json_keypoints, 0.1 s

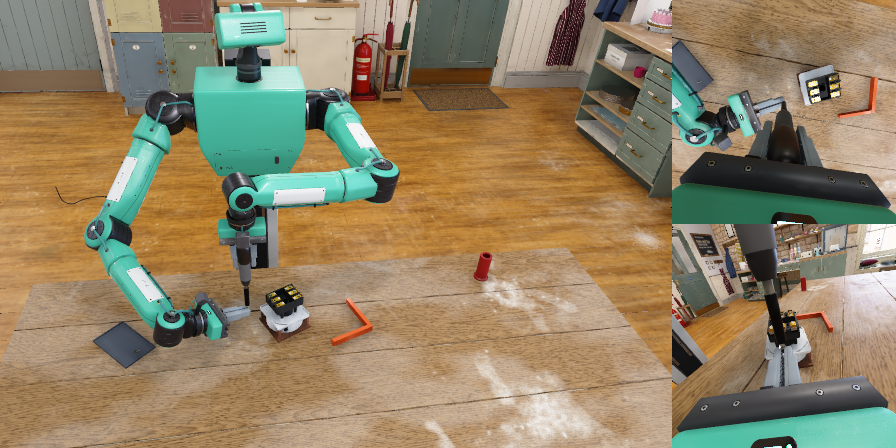R 576 -52 117, -42 87 -24, 90 44 0, 3. L 572 -43 287, -1 0 -100, 0 100 0, 34. Base. Camera 1636 -33 1166, -80 16 -58, 16 99 5
{"right": {"points": [627.0, -156.7, 145.1, 565.7, -56.8, 116.7, 586.3, -46.8, 116.6]}, "left": {"points": [573.4, -44.0, 407.0, 572.3, -16.3, 287.1, 572.5, -70.6, 286.9]}, "base": [0.0, 0.0, 0.000]}

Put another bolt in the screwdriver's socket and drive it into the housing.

{"right": {"points": [627.5, -156.4, 152.5, 567.4, -56.0, 123.7, 585.6, -47.2, 123.6]}, "left": {"points": [573.3, -44.0, 408.0, 572.2, -20.9, 288.1, 572.3, -65.8, 287.9]}}
